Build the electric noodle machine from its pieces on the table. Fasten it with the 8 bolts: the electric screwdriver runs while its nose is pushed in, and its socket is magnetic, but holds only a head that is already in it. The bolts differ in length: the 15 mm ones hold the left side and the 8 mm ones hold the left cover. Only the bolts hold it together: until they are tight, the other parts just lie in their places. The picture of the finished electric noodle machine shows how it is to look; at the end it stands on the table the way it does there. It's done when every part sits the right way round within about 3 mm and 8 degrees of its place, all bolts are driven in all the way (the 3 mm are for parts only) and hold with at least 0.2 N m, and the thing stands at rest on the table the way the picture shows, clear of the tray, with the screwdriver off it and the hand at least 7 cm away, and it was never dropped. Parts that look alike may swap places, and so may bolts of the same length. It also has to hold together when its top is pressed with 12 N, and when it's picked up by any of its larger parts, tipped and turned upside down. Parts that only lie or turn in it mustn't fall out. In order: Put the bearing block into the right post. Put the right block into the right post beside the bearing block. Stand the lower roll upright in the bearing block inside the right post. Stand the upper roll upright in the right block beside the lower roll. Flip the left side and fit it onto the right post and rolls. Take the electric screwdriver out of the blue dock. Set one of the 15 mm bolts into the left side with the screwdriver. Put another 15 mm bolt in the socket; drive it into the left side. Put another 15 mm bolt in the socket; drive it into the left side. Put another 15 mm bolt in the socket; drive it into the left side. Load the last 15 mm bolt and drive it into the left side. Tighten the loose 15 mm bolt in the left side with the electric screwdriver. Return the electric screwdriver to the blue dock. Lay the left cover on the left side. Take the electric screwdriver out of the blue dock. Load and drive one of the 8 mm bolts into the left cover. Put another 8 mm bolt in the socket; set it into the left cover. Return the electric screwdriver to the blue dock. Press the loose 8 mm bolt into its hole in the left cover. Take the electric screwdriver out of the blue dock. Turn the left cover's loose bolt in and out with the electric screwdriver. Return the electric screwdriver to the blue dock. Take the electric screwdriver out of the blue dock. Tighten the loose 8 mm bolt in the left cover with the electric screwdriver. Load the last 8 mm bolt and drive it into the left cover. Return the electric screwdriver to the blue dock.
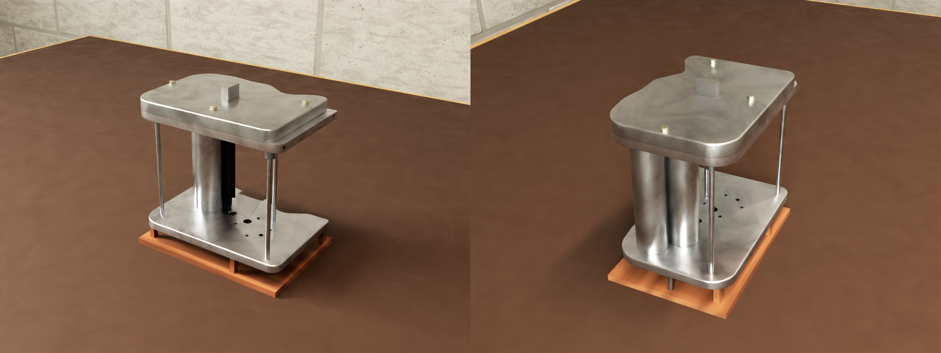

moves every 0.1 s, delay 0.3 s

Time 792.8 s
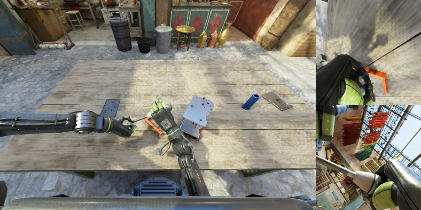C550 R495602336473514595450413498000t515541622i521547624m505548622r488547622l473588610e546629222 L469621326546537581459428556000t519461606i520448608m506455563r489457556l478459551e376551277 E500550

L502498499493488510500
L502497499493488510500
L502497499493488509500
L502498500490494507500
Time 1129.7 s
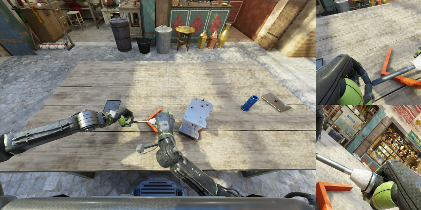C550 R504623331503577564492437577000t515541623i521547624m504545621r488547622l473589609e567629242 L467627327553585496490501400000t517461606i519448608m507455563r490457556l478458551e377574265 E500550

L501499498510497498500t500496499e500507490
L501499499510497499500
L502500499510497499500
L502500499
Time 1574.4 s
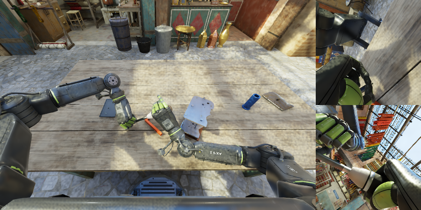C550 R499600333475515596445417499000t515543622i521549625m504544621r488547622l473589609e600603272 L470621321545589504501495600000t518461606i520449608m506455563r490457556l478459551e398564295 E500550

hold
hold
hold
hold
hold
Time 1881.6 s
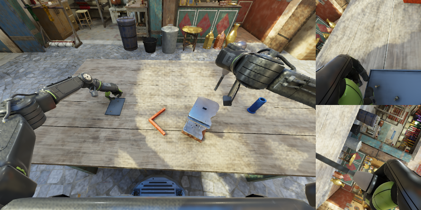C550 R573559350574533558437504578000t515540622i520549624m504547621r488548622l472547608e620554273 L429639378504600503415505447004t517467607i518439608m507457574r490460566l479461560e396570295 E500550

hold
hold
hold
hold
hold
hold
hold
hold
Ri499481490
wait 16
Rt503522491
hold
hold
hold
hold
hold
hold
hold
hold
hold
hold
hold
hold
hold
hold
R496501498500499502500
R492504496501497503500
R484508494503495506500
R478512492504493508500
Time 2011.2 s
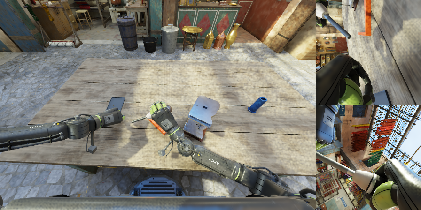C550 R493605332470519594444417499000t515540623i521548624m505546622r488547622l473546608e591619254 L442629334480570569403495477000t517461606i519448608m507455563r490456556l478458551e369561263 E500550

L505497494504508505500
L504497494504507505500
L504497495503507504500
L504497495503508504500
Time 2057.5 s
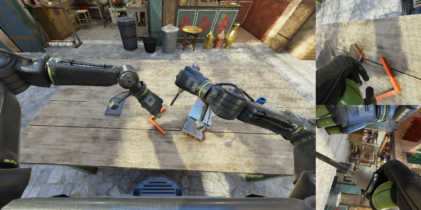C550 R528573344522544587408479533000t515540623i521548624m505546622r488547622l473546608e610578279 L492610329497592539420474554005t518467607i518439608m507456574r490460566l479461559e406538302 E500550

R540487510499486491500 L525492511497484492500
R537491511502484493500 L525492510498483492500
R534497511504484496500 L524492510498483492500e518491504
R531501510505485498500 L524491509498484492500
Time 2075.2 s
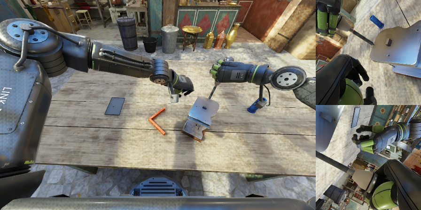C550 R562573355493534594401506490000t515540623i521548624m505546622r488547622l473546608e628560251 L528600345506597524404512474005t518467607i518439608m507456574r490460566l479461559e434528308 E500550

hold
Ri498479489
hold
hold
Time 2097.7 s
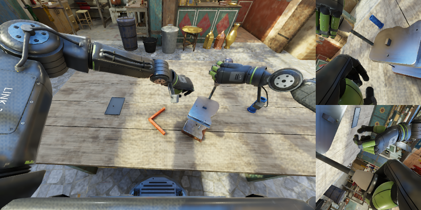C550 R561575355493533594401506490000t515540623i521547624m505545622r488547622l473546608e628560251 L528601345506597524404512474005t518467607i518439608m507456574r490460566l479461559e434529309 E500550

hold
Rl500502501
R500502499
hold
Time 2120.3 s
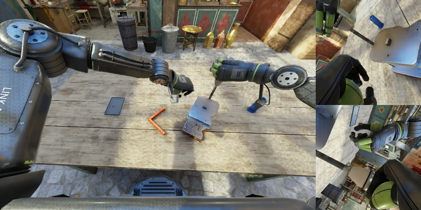C550 R563570359492531595401506490000t516542623i521549625m504545622r488547622l473548609e630558254 L529599348506597524404512474005t518467607i518439608m507456574r490460566l479461559e435527311 E500550

hold
hold
hold
Rt507523490
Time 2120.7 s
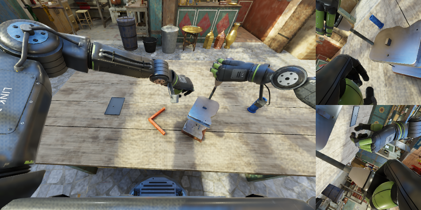C550 R562572355493532594401506490000t515542622i521549625m504545622r488547622l473548609e628560251 L528601345506597524404513474005t518467607i518439608m507456574r490460566l479461559e434529308 E500550

R499501498
hold
hold
hold
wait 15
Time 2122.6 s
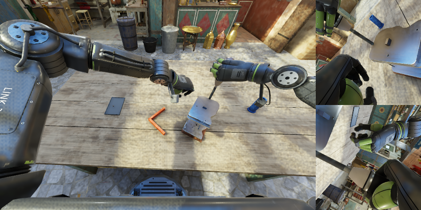C550 R562572356493533594401506490000t515542622i521549625m504545622r488547622l473548609e628560251 L528601345506597524404512474005t518467607i518439608m507456574r490460566l479461559e434529308 E500550

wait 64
R498500499
R498500500
R497499500
Ri497474485
R498499499
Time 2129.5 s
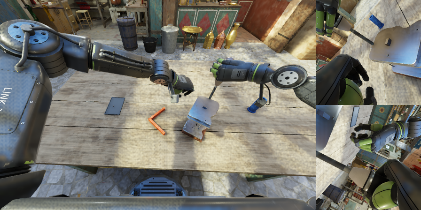C550 R562572356493533594401506490000t515542622i521549625m504545622r488547622l473548609e628560251 L528601345506597524404512474005t518467607i518439608m507456574r490460566l479461559e434529308 E500550

hold
hold
hold
hold
hold
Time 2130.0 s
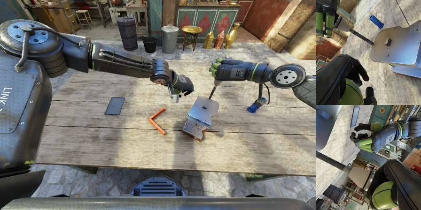C550 R561572356493533594401506490000t515542622i521549625m504545622r488547622l473548609e628560252 L528601345506597524404512474005t518467607i518439608m507456574r490460566l479461559e434529308 E500550

hold
hold
hold
hold
hold
hold
R499499499
hold
hold
hold
hold
hold
hold
hold
Rt508523490
Rl501500500
hold
hold
hold
hold
hold
Rl499500500
hold
hold
Rl501500500
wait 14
Rl499500500
hold
hold
Rl501500500
hold
hold
hold
hold
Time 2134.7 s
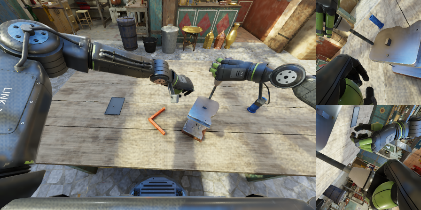C550 R561572356493534594401506490000t516542623i521549625m504545622r488547622l473548609e628560252 L528601345506597524404512474005t518467607i518439608m507456574r490460566l479461559e434529308 E500550

hold
hold
hold
hold
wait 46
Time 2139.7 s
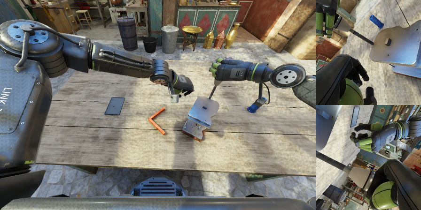C550 R561572356493534594401506490000t516542623i521549625m504545622r488547622l473548609e628560252 L528601345506597524404512474005t518467607i518439608m507456574r490460566l479461559e434529308 E500550

hold
hold
hold
hold
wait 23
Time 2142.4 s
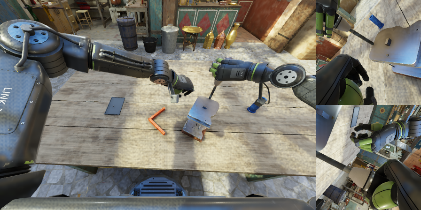C550 R561572356493534594401506490000t516542623i521549625m504545622r488547622l473548609e628560252 L528601345506597524404512474005t518467607i518439608m507456574r490460566l479461559e434529308 E500550

hold
hold
hold
hold
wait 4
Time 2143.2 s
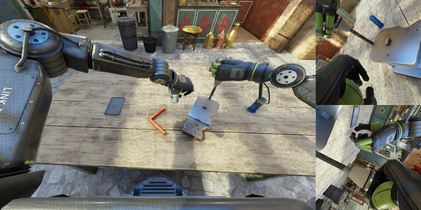C550 R561572356493534594401506490000t516542623i521549625m504545622r488547622l473548609e628560252 L528601345506597524404512474005t518467607i518439608m507456574r490460566l479461559e434529308 E500550

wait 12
Rl499500500
hold
hold
Rl501500500
hold
hold
hold
hold
hold
hold
hold
hold
hold
hold
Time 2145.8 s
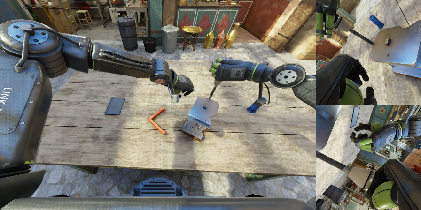C550 R561572356493534594401506490000t516542623i521549625m504545622r488547622l473548609e628560252 L528601345506597524404512474005t518467607i518439608m507456574r490460566l479461559e434529308 E500550

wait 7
Rl501500500
hold
hold
hold
hold
hold
hold
Rl499500500
hold
hold
Rl501500500
hold
hold
hold
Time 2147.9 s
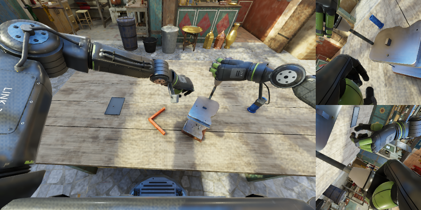C550 R561572356493534594401506490000t516542623i521549625m504545622r488547622l473548609e628560252 L528601345506597524404512474005t518467607i518439608m507456574r490460566l479461559e434529308 E500550

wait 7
Rl499500500
hold
hold
Rl501500500
hold
hold
hold
hold
hold
hold
R499498499
hold
hold
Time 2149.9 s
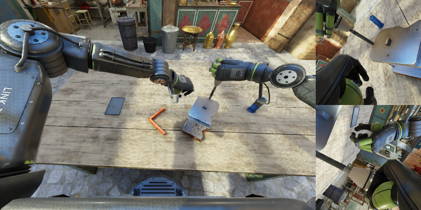C550 R561572356493534594401506490000t516542623i521549625m504545622r488547622l473548609e628560252 L528601345506597524404512474005t518467607i518439608m507456574r490460566l479461559e434529308 E500550

hold
hold
hold
hold
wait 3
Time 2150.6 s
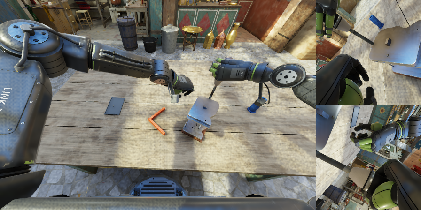C550 R561572356493534594401506490000t516542623i521549625m504545622r488547622l473548609e628560252 L528601345506597524404512474005t518467607i518439608m507456574r490460566l479461559e434529308 E500550

hold
hold
hold
R500497498500500501500
R502496497501500503500
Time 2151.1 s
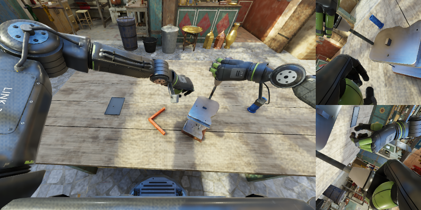C550 R561572356493534594401506490000t516542623i521549625m504545622r488547622l473548609e628560252 L528601345506597524404512474005t518467607i518439608m507456574r490460566l479461559e434529308 E500550

R502496497501500503500
hold
hold
R499498499
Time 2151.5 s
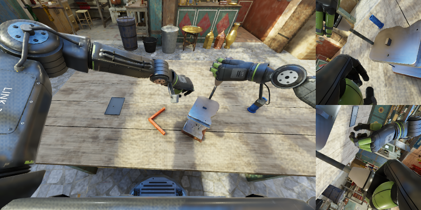C550 R562572356492533594401504490000t516542623i521549625m504545622r488547622l473548609e628560251 L528601345506597524404512474005t518467607i518439608m507456574r490460566l479461559e434529308 E500550

hold
hold
hold
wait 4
R500498497500500502500
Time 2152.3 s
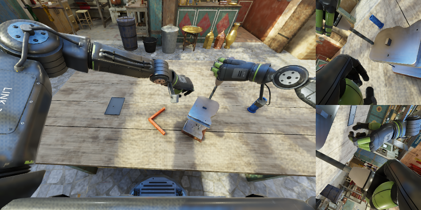C550 R562571356491532594401503490000t516542623i521549625m504545622r488547622l473548609e628560250 L528601345506597524404512474005t518467607i518439608m507456574r490460566l479461559e434529308 E500550

R503498496501500504500
R504497496501500504500
hold
R499498499
hold
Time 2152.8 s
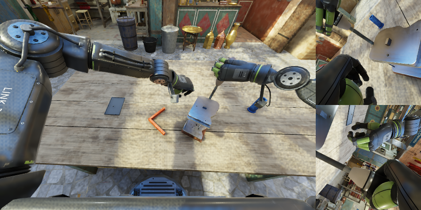C550 R563571355491531595400500490000t516542623i521549625m504545622r488547622l473548609e629560249 L528601345506597524404512474005t518467607i518439608m507456574r490460566l479461559e434529308 E500550

hold
hold
hold
hold
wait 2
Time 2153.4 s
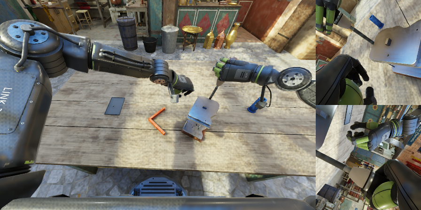C550 R563571355490530595401498490000t516542623i521549625m504545622r488547622l473548609e629560248 L528601345506597524404512474005t518467607i518439608m507456574r490460566l479461559e434529308 E500550

hold
hold
hold
hold
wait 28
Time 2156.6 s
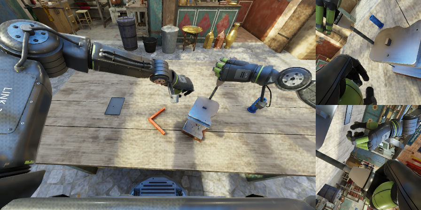C550 R563571355490530595401498490000t516542623i521549625m504545622r488547622l473548609e629560248 L528601345506597524404512474005t518467607i518439608m507456574r490460566l479461559e434529308 E500550

hold
hold
hold
hold
hold
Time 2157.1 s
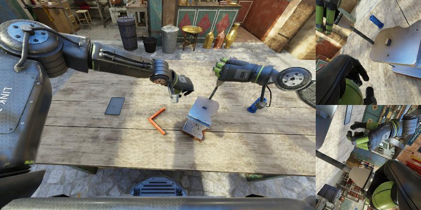C550 R563571355490530595401498490000t516542623i521549625m504545622r488547622l473548609e629560248 L528601345506597524404512474005t518467607i518439608m507456574r490460566l479461559e434529308 E500550

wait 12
Rl499500500
hold
hold
Rl501500500
hold
hold
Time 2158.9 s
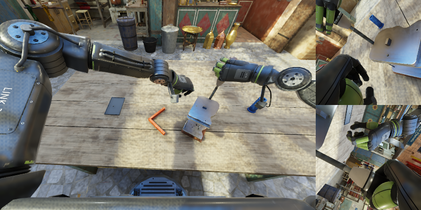C550 R563571355490530595401498490000t516542623i521549625m504545622r488547622l473547608e629560248 L528601345506597524404512474005t518467607i518439608m507456574r490460566l479461559e434529308 E500550

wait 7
Rl501499499
hold
hold
Rl500501500
hold
hold
hold
Rl500501500
hold
hold
hold
hold
hold
hold
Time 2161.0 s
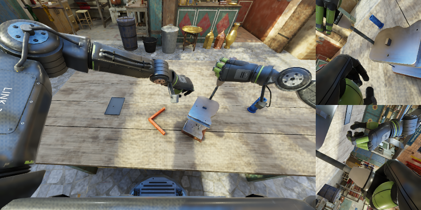C550 R563571355490530595401498490000t516542623i521549625m504545622r488547622l473549608e629560248 L528601345506597524404512474005t518467607i518439608m507456574r490460566l479461559e434529308 E500550

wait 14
Rl500501501
hold
R499497498
R499496498l501499499
R500495499l501498499
R500495499l500499500
R499496499l499501500
hold
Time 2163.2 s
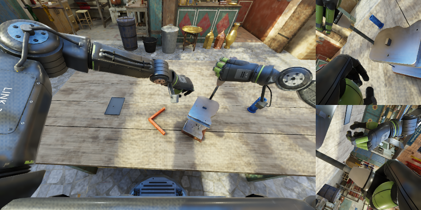C550 R563570355490530595401498490000t516542623i521549625m504545622r488547622l473550609e629560248 L528601345506597524404512474005t518467607i518439608m507456574r490460566l479461559e434529308 E500550

Rl501500500
Rl501500500
hold
hold
hold
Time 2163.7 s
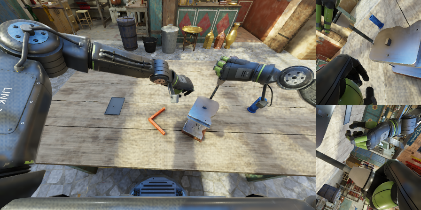C550 R564570355490530595401498490000t516542623i521549625m504545622r488547622l473550609e629560248 L528601345506597524404512474005t518467607i518439608m507456574r490460566l479461559e434529308 E500550

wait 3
R498496499500500499500l499500500
R497493499499500498500
R495492499498500497500
R494493500498500496500l501500500
R493494501498500496500
R494495501498500496500
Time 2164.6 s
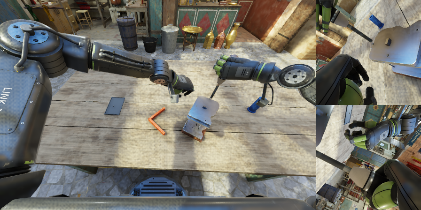C550 R563568355491531595400500490000t516542623i521549625m504545622r488547622l472550609e629560249 L528601345506597524404512474005t518467607i518439608m507456574r490460566l479461559e434529308 E500550

R495496500498500496500
hold
hold
R499498498500500500500
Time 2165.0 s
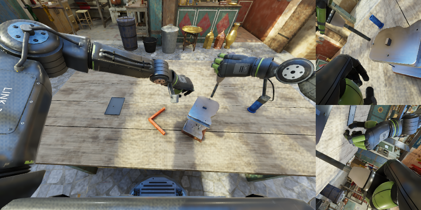C550 R561567356492533594401505490000t516542623i521549625m504545622r488547622l473550609e628560252 L528601345506597524404512474005t518467607i518439608m507456574r490460566l479461559e434529308 E500550

hold
hold
hold
hold
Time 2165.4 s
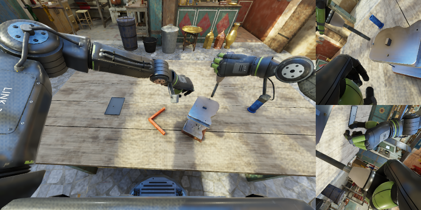C550 R561567356493534594401506490000t516542623i521549625m504545622r488547622l473550609e628560253 L528601345506597524404512474005t518467607i518439608m507456574r490460566l479461559e434529308 E500550

Rl499501500
hold
hold
hold
hold
Rl501499500
hold
hold
Rt508524490
hold
Rt508524489
hold
hold
Ri497473484
hold
hold
Rl499500500
hold
hold
Rl501499500
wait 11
Rl499500500
hold
hold
Rl501499500
hold
hold
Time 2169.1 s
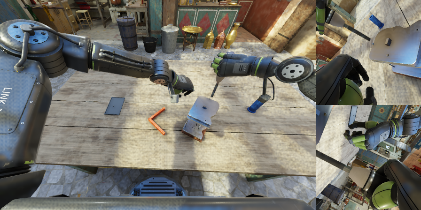C550 R561567356493534594401506490000t516542623i521549625m504545622r488547622l472549609e628560253 L528601345506597524404512474005t518467607i518439608m507456574r490460566l479461559e434529308 E500550

hold
hold
hold
hold
hold
hold
hold
hold
hold
hold
hold
hold
hold
hold
hold
hold
hold
hold
hold
hold
hold
hold
hold
hold
hold
hold
hold
hold
hold
hold
hold
hold
hold
hold
hold
hold
hold
hold
Rl501499500
hold
hold
hold
hold
hold
hold
hold
hold
hold
hold
hold
hold
hold
hold
hold
hold
hold
hold
hold
hold
hold
hold
hold
hold
hold
hold
hold
hold
hold
Rt507523489
hold
Rl500499500
hold
hold
Rl501500500
hold
hold
hold
hold
hold
hold
hold
hold
Rt507523490
Rl500499499
hold
hold
hold
hold
Rl501500500
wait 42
Rt508524489
hold
hold
hold
hold
Rl500501500
hold
hold
hold
hold
hold
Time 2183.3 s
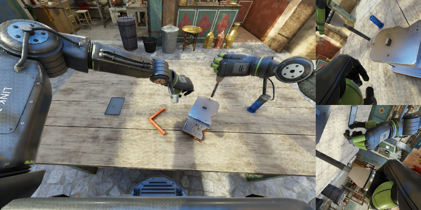C550 R561567356493534594401506490000t515542622i521549625m504545622r488547622l472549609e628560253 L528601345506597524404512474005t518467607i518439608m507456574r490460566l479461559e434529308 E500550

hold
hold
hold
hold
Rl501500500
hold
hold
hold
hold
hold
hold
hold
hold
hold
hold
Rl499500500
hold
hold
Rl501500500
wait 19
L500499499
L502500502501499500500
L505501505503498500500
L509502509505496500500
L513503512508495501500
L518505516510494501500
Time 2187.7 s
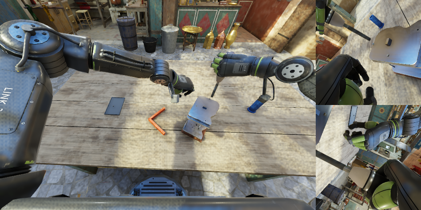C550 R561567356493534594401506490000t515542622i521549625m504545622r488547622l472549609e628560253 L529601346506597525404513473005t518467607i518439608m507456574r490460566l479461559e435529308 E500550

L521506518511493501500
L522506520511492502500
L521505520511492502500e529526503
Re500498500 L522505521512492502500e528535503
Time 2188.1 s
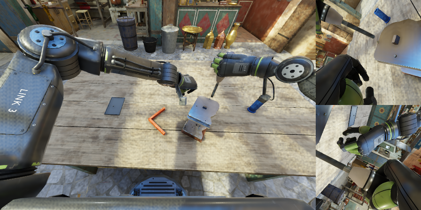C550 R561567356493534594401506490000t515542622i521549625m504545622r488547622l472549609e628560253 L534603352503594534406514469005t518467607i518439608m507456574r490460566l479461559e441532310 E500550

L521506521512492502500e529538500
Re500498500 L519506519510493502500e530533497
L516507515508495503500e526529495
Re501494499 L511501512507496502500
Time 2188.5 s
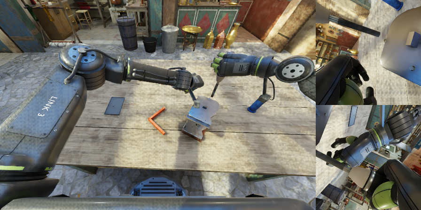C550 R561567356493534594401506490000t515542622i521549625m504545622r488547622l472549609e627559253 L544605361495587548410517460005t518467607i518439608m507456574r490460566l479461559e453543311 E500550

L505504505504497501500e512516496
L501498503503499500500
hold
hold
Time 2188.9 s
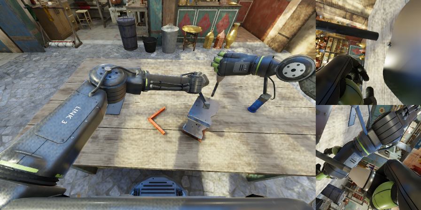C550 R561566356492534594401506489000t515542622i521549625m504545622r488547622l472549609e629559254 L552607369488581557413519455005t518467607i518439608m507456574r490460566l479461559e465553309 E500550

hold
hold
hold
hold
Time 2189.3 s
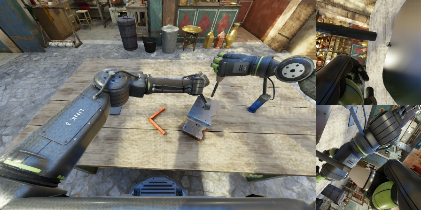C550 R561567356493534594401506490000t515542622i521549625m504545622r488547622l472549609e628558253 L552608370487579559413520455005t518467607i518439608m507456574r490460566l479461559e465556309 E500550

hold
hold
hold
hold
hold
hold
hold
hold
hold
hold
hold
hold
hold
hold
hold
hold
hold
hold
hold
Rl499500500
hold
hold
Rl501500500
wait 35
Rl501500500
hold
hold
hold
hold
hold
hold
hold
Rl499500500
hold
hold
Rl501499500
hold
hold
hold
hold
hold
hold
hold
hold
hold
hold
Rl499500500
hold
hold
Rl501499500
hold
hold
hold
hold
hold
